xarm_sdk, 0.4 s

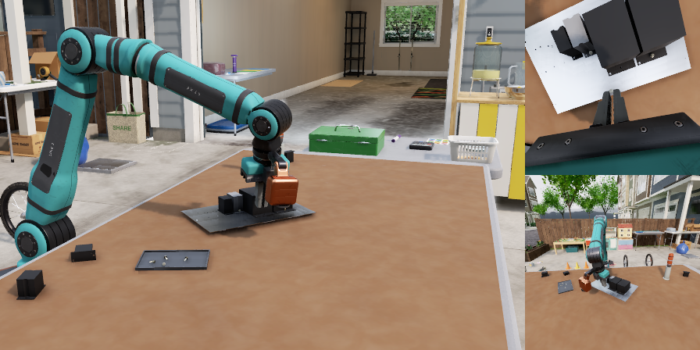R 763 -69 62, -15 21 -97, 80 60 0, 6. Camera 1116 -1372 475, -25 94 -25, 97 26 0
arm.set_servo_cartesian([763.1, -68.8, 61.6, 179.9, -14.9, 126.9])
arm.set_gripper_position(46)

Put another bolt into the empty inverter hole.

arm.set_servo_cartesian([769.0, -33.8, 43.2, 179.8, -20.8, 134.0])
arm.set_gripper_position(0)
